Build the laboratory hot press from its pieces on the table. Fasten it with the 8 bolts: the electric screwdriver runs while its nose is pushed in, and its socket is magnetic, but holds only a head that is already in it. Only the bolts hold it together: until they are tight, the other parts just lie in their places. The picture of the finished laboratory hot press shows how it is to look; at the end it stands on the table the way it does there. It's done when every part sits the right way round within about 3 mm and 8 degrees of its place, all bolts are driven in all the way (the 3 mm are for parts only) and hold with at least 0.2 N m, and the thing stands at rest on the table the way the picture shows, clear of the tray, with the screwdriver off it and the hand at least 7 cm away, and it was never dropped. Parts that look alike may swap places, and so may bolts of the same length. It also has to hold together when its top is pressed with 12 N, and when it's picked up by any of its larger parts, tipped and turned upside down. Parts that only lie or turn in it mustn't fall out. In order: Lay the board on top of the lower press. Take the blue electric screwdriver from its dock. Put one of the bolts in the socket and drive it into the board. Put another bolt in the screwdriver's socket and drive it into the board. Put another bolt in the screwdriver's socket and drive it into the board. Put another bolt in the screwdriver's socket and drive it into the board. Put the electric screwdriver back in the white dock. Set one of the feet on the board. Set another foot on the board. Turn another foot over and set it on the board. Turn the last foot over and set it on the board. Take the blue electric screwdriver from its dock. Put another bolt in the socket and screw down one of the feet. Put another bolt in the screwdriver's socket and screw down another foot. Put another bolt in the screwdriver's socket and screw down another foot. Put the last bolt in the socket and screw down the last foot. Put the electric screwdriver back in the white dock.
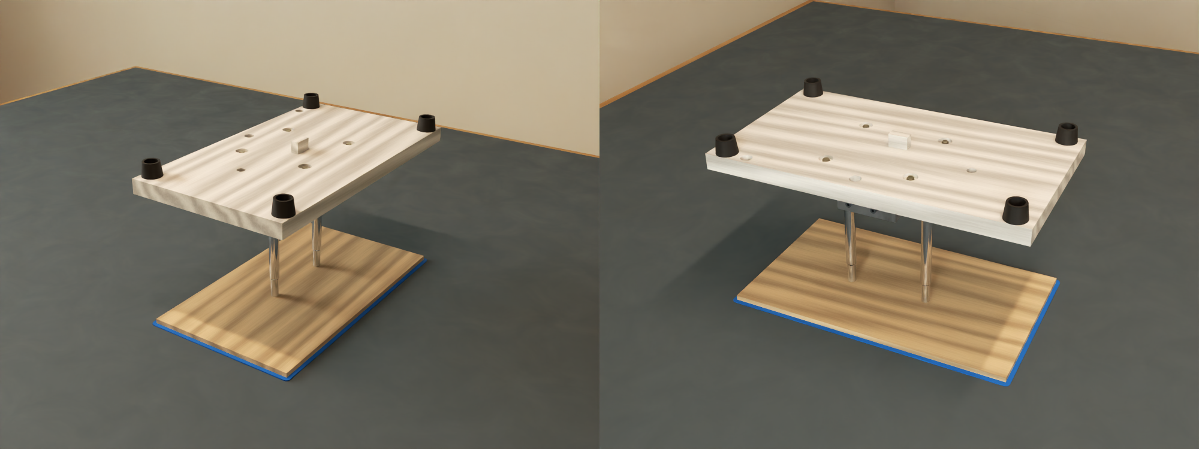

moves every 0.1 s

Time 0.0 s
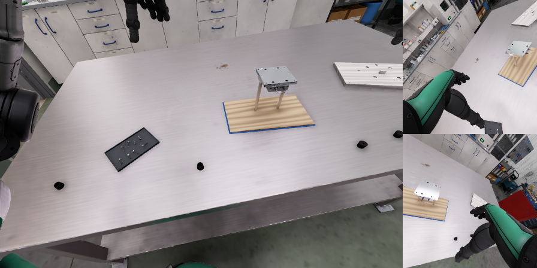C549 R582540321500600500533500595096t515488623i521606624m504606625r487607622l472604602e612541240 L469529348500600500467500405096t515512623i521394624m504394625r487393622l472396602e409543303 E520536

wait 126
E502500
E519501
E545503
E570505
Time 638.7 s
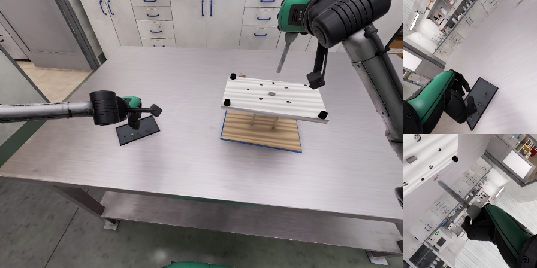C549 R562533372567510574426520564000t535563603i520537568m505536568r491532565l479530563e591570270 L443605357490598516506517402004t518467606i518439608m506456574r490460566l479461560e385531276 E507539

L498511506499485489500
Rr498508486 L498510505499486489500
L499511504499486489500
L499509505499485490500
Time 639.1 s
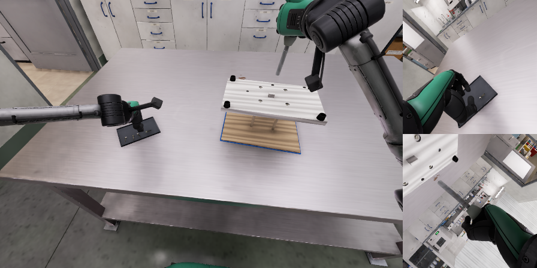C549 R562535372567510574426520564000t535563603i520537568m505536568r490532565l479530563e591571270 L443611360503599513530512405004t518467606i518439608m506456574r490460566l479461560e387534279 E507539

L499508504498485490500
L499506502498486491500
L499504501499488493500e504500505
Rr499509487 L500504501499490495500
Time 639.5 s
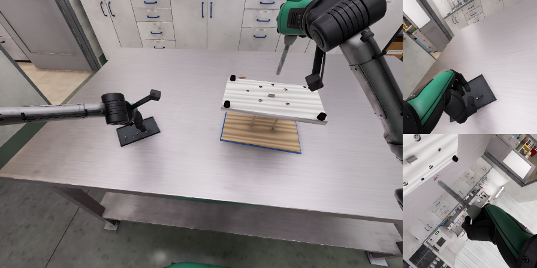C549 R562534372567510574426520564000t535563603i520537568m505536568r490532565l479530563e591570270 L443613361512599512547505412004t518467606i518439608m506456574r490460566l479461560e388535281 E507539

L500506501499493497500
L500505500499496498500
L500503499500498499500
Ri500509488
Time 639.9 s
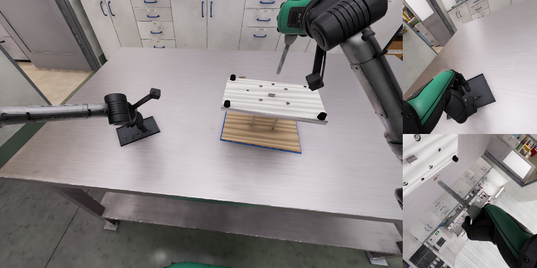C549 R562534372567510574426520564000t535563603i520537568m505536568r491532565l479530563e591570270 L443615361514598512554503416004t518467606i518439608m506456574r490460566l479461560e389535282 E507539

hold
Rr499508486
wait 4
Le498509497
Rr500509487 Le496518493
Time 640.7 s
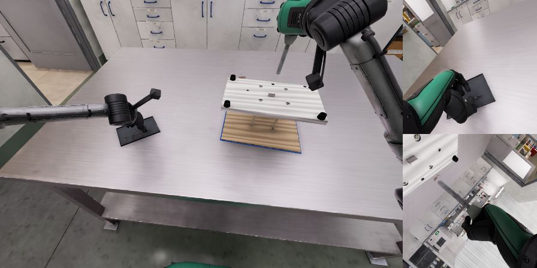C549 R562534372567510574426520564000t535563603i520537568m505536568r491532565l479530563e591570270 L443615361514598512554503416004t518467606i518439608m506456574r490460566l479461560e389537282 E507539

Le496523492
Le497523492
Le498523492
Le499522492
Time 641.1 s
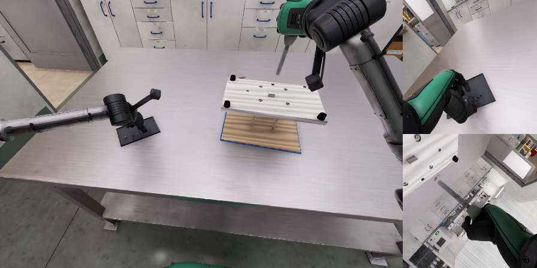C549 R562534372567510574426520564000t535563603i520537568m505536568r491532565l479530563e591570270 L443615361514598512554503416004t518467606i518439608m506456574r490460566l479461560e388546278 E507539

Le500523492
Le501524492
Rr499508486 Le503524491
Le504524491
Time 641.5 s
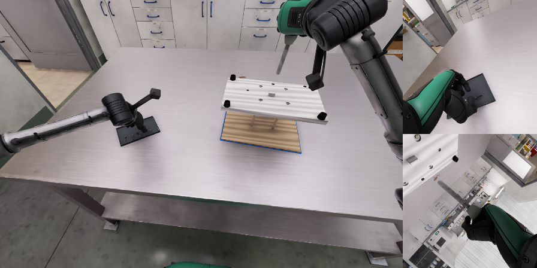C549 R562534372567510574426520564000t535563603i520537568m505536568r491532565l479530563e591570270 L443615361514598512554503416004t518467606i518439608m506456574r490460566l479461560e388556275 E507539

Rl498511486 L500499500e506525491
Le507527491
Le509527490
Le512529489
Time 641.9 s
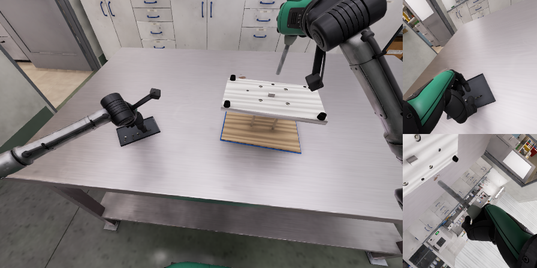C549 R562534372567510574426520564000t535563603i520537568m505536568r491532565l478530563e591570270 L443615361514598512554503416004t518467606i518439608m506456574r490460566l479461560e391567271 E507539

Le515530489
Le518531488
Rl499511485 Le521532488
Le525531488
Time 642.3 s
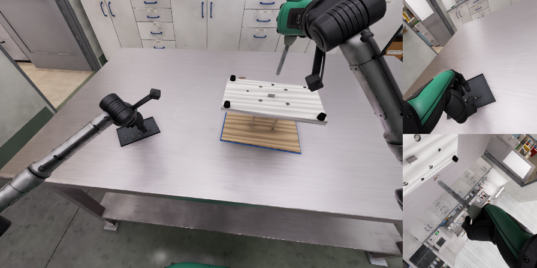C549 R562534372567510574426520564000t535563603i520537568m505536568r491532565l478530563e591571270 L443615361514598512554502416004t518467606i518439608m506456574r490460566l479461560e398580266 E507539

Rr499508486 Le529531488
Le533529488
Le530524491
hold
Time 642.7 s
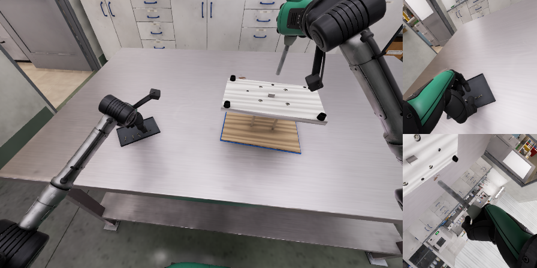C549 R562534372567510574426520564000t535563603i520537568m505536568r491532565l479530563e591571270 L443615361515598512554502416004t518467606i518439608m506456574r490460566l479461560e411592261 E507539

L500500500
hold
hold
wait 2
Rr498508487
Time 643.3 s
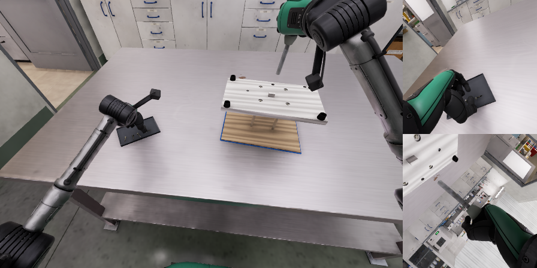C549 R562534372567510574426520564000t535563603i520537568m505536568r490532565l479530563e591570270 L443615361514598512554503416004t518467606i518439608m506456574r490460566l479461560e412593261 E507539

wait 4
Rr499508487
hold
hold
hold
Rr500509487
hold
hold
Rl498510484
hold
hold
Rl499511485
Rr499508486
hold
hold
Ri501508487
hold
hold
L502505500498500499500
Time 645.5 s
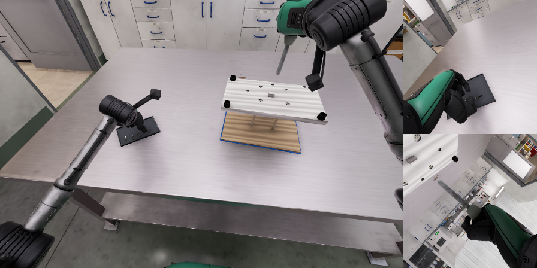C549 R562534372567510574426520564000t535563603i520537568m505536568r491532565l479530563e591570270 L443615361514598512554503416004t518467606i518439608m506456574r490460566l479461560e412593261 E507539

L505511501496501498500
L506513502496501497500
L504511502497501498500
L502509501497501498500
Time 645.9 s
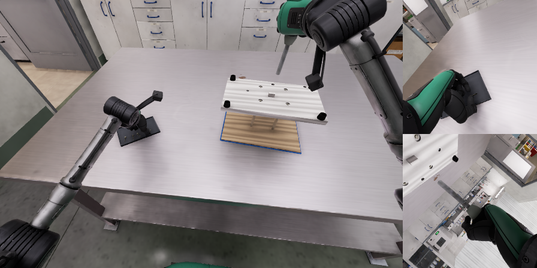C549 R562534372567510574426520564000t535563603i520537568m505536568r491532565l479530563e591570270 L445620362517598507553496415004t518467606i518439608m506456574r490460566l479461560e414593262 E507539

L501507500498501498500
Ri500509488 L500506500498500499500
Rr498509487 L500505500498500499500
L500503500
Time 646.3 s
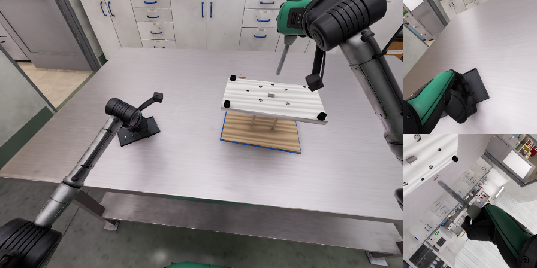C549 R562534372567510574426520564000t535563603i520537568m505536568r491532565l479530563e591570270 L446623362519598503552492415004t518467606i518439608m506456574r490460566l479461560e414593262 E507539

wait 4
Li499500500
Rr499509487l499511485
hold
hold
Li499500501
L500501500
hold
Rr500509487
Li499499501
L500502499i500501500
Lt500497499i501503499m500500499r500500499l500500499
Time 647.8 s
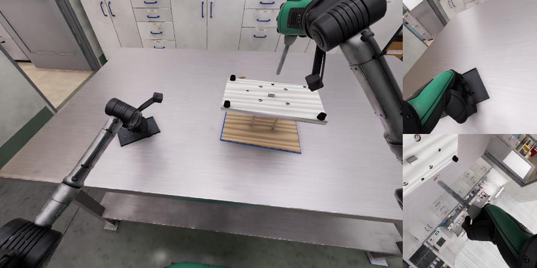C549 R562534372567510574426520564000t535563603i520537568m505536568r491532565l479530563e591570270 L445623362519598503552493415003t518467606i518440607m506456574r490460566l479461560e414593262 E507539

L500501499t500496498i501504498m500500497r500500497l500500497
Lt500495498i501504499
Rr499508487 Li500503499m500500497r500500497l501500497
L500500500t500497499m500500497r500500497l501499497
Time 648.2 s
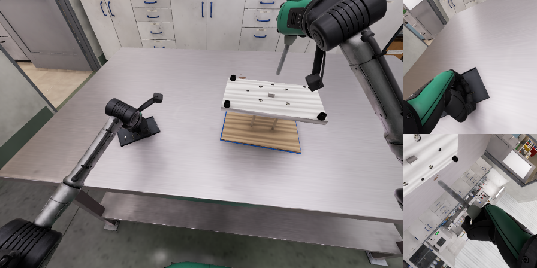C549 R562534372567510574426520564000t535563603i520537568m505536568r491532565l479530563e591570270 L445624362519598503552492415000t518461604i519445606m506456570r490460562l479461556e414593262 E507539

Li500502500m500500497r500500497
Lt500498500i500502500m500500497r500500497l500500498
L500499499t500498500i500502500m500500497r500499497l500500498
Lt500498500i500502500m500500497l500500498
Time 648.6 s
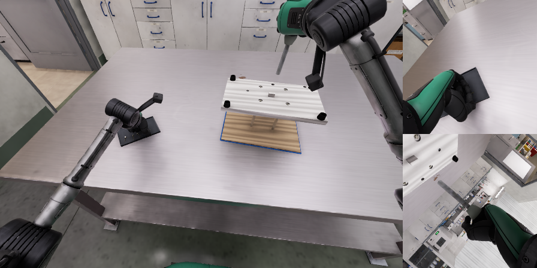C549 R562534372567510574426520564000t535563603i520537568m505536568r491532565l479530563e591570270 L445624361520598503552492415000t518460604i519446606m506456566r490459559l479460553e414593262 E507539

Lt500497499i500503499m500500497r500499498l500499498
Lt500497499r500499498
Li501503499m500499498
Rr498508487 Lr499499499l500499499
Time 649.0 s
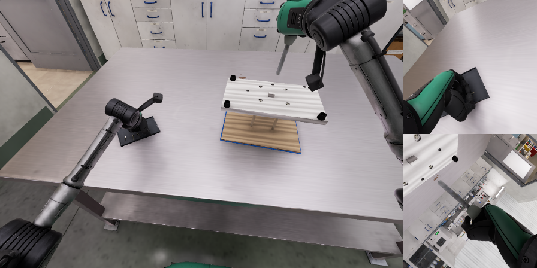C549 R562534372567510574426520564000t535563603i520537568m505536568r491532565l479530563e591570270 L445623361520598503552492415000t518460605i519447607m506456563r490458557l479459551e414594262 E507539

Rl499511486 Lt500496499r499499499
L500500500i500504498
L500501500
hold
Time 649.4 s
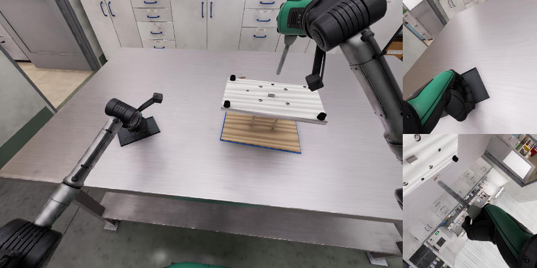C549 R562534372567510574426520564000t535563603i520537568m505536568r490532565l479530563e591570270 L445623362520598503552492415000t518460605i519447607m506455563r490457556l478458551e414593262 E507539

hold
Rr499508486
L500502500
hold
Rr500509487
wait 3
Le509506497
hold
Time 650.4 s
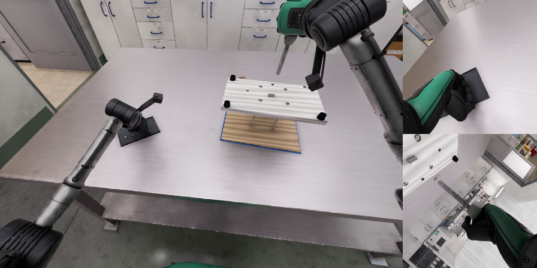C549 R562534372567510574426520564000t535563603i520537568m505536568r491532565l479530563e591571270 L445624362519598503552493415000t518460605i519447607m506455563r490457556l478458551e416594262 E507539

Rl498511485
hold
hold
Rr499508486
hold
hold
hold
Rl499511485
Lt501495498
hold
hold
hold
Rr498508487
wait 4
Rr499509487
hold
hold
Li501504499
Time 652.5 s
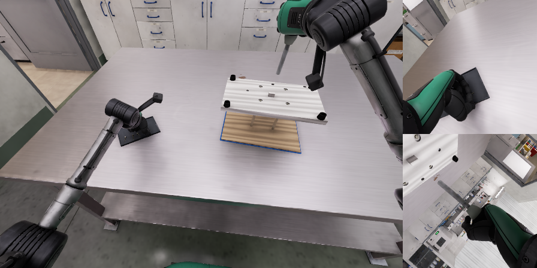C549 R562534372567510574426520564000t535563603i520537568m505536568r491532565l479530563e591570270 L445623362519598503552493415000t518460605i519447607m506455563r490457556l478458551e417595262 E507539

hold
Rr500508487
hold
L500501499t501495497
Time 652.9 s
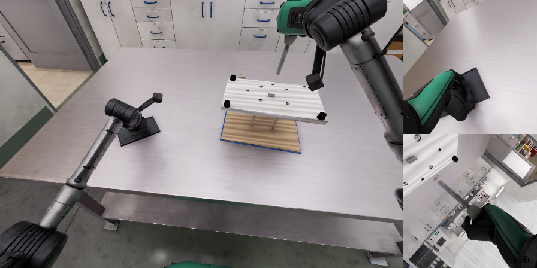C549 R562534372567510574426519564000t535563603i520537568m505536568r491532565l479530563e591570270 L445623362519598503552493415000t518460606i520447607m506455563r490457556l478458551e417595262 E507539

L500498499
Ri501508488 L500494500i500504498
L500491501500499500500
L500491500501496500500
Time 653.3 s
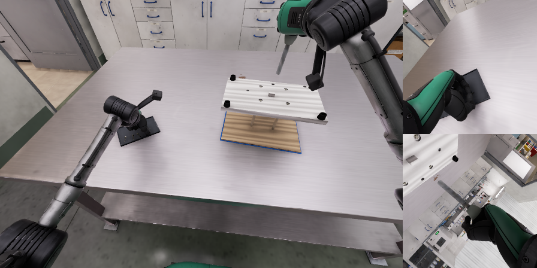C549 R562534372567510574426520564000t535563603i520537568m505536568r491532565l479530563e591570270 L445621362519598503553492416000t518460606i519447607m506455563r490457556l478458551e417594262 E507539

L500493499504491501500
Rr499508486 L501495499507487503500
L501497499508485503500
L500497500509484503500
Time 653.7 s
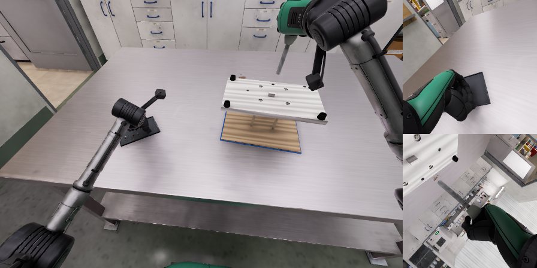C549 R562534372567510574426520564000t535563603i520537568m505536568r491532565l479530563e591570270 L445619362514598516569502427000t518460606i519447607m506455563r490457556l478458551e419596261 E507539

L500497501510484503500
L500498501511484503500
L500499501510483502500
L499499502509483501500
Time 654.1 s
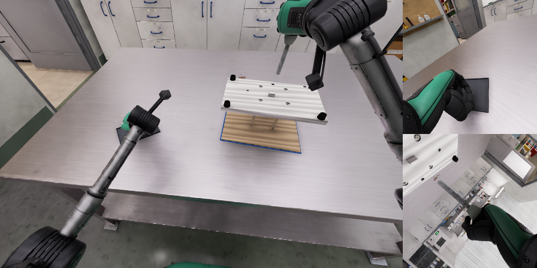C549 R562534372567510574426520564000t535563603i520537568m505536568r491532565l479530563e591570270 L444618363505594533584514447000t518460606i519447607m506455563r490457556l478458551e425599259 E507539

L500499503508482500500
L499500504506482499500e516500509
L499500505503482497500
L498500505501481496500
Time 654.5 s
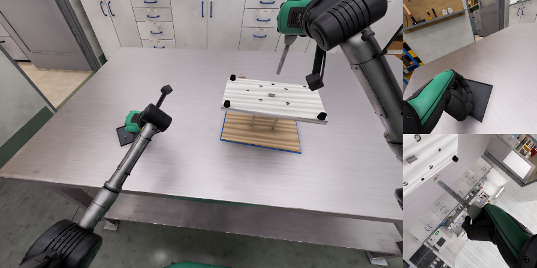C549 R562534372567510574426520564000t535563603i520537568m505536568r491532565l479530563e591570270 L444618365498592540595514472000t518460606i519447607m506455563r490457556l478458551e432599263 E507539

Ri500509488 L499500505499481496500e513491521
L499500504497482496500
Rr498508487 L498499504495482495500
L499500504494482495500e518486523
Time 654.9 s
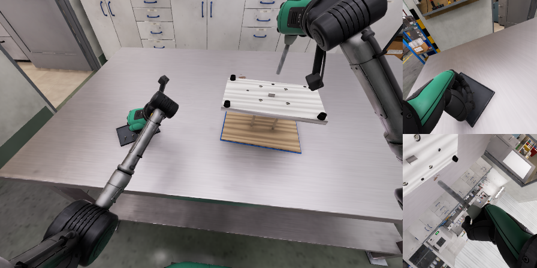C549 R562534372567510574426520564000t535563603i520537568m505536568r491532565l479530563e591570270 L443618367494594535600507499000t518460606i519447607m506455563r490457556l478458551e439595271 E507539

L499501504493483495500
L499502504492483496500
L500502503492483496500
Rr499509487 L500501503493484497500
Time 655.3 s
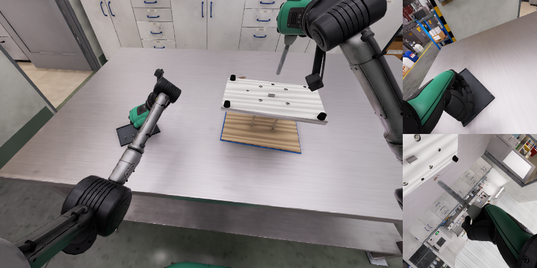C549 R562534372567510574426520564000t535563603i520537568m505536568r490532565l479530563e591570270 L443620368492597522597502523000t518460606i519447607m506455563r490457556l478458551e447587281 E507539

L500501502495487498500
L500501501496489499500
L500501500498492500500
L500501500499494500500
